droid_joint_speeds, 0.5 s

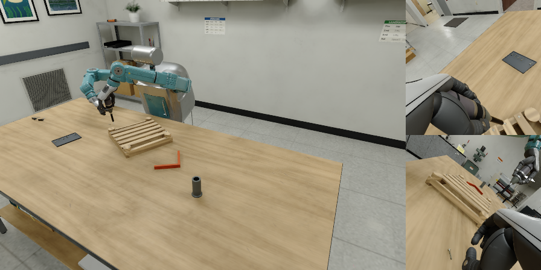R joints 118 69 -100 117 120 -44 -32, 509 -184 67, 0 22 -98, 37 91 20, 0, tips 17 36 107, 18 59 108, 6 44 74. L joints 133 22 -89 58 105 -83 27, 668 105 248, -27 -15 -95, -93 30 22, 25, tips 20 -27 124, 23 -68 125, 6 -67 124. Torso joints 103. Base. Camera 1486 1180 761, -75 -45 -49, -50 87 -2

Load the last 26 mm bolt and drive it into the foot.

[0.08, -0.18, -0.24, -0.02, -0.54, 0.07, 1.11, 0.99, 0.000, 0.000, 0.000, 0.000, 0.000, 0.000, 0.000, 0.000, 0.000, 0.01, 0.16, -0.18, 0.00, -0.42, 0.07, 0.07, 0.90, 0.000, 0.000, 0.000, 0.000, 0.000, 0.000, 0.000, 0.000, 0.000, 0.003, 0.000, 0.000, 0.000]
